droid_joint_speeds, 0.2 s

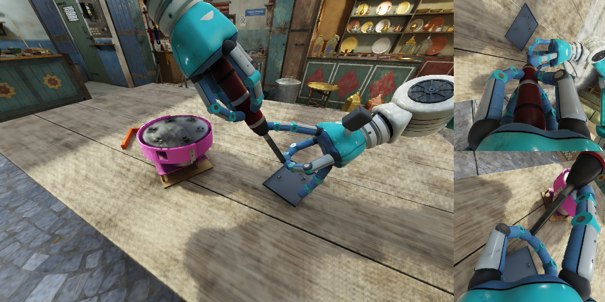R joints 51 51 -70 100 122 -39 30, 399 -73 122, -10 84 -54, 98 1 -17, 0, tips 0 -4 111, 86 0 116, 0 4 111, -86 0 115. L joints 82 49 -79 116 -92 44 41, 393 10 237, 5 -61 -79, 72 -52 45, 23, tips 0 19 122, 20 0 122, 0 -18 122, -16 0 122. Torso joints 473. Base. Head 7 37. Camera 163 11 321, 80 10 -60, 13 -99 0

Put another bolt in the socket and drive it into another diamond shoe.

[0.00, 0.00, 0.00, 0.00, 0.00, 0.00, -0.01, 1.00, 0.000, 0.000, 0.000, 0.000, 0.000, 0.000, 0.000, 0.000, 0.000, 0.000, 0.000, 0.000, -0.03, 0.01, 0.02, 0.01, -0.01, 0.00, 0.64, 0.94, 0.000, 0.000, 0.000, 0.000, 0.000, 0.000, 0.000, 0.000, 0.000, 0.000, 0.000, -0.005, 0.000, 0.000, 0.000, 0.00, 0.00, 0.00]
